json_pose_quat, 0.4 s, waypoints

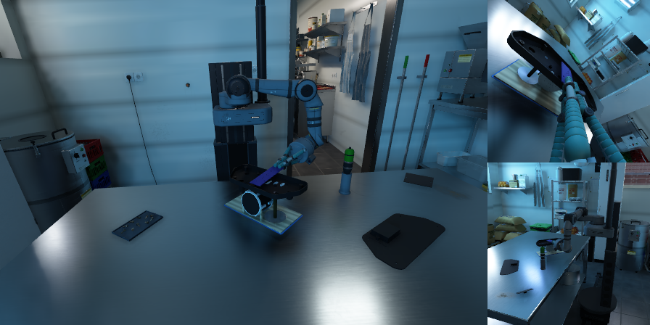R 454 167 149, 70 -71 -12, 8 -8 99, 7. Base. Camera 1293 7 512, -93 3 -37, 5 100 -5
{"arm": {"position": [0.454, 0.167, 0.149], "rotation": [0.615, 0.692, 0.283, 0.253], "gripper": 0.007}, "base": [0.000, 0.000, 0.000]}

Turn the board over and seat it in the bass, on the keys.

{"arm": {"position": [0.454, 0.167, 0.142], "gripper": 0.001}}
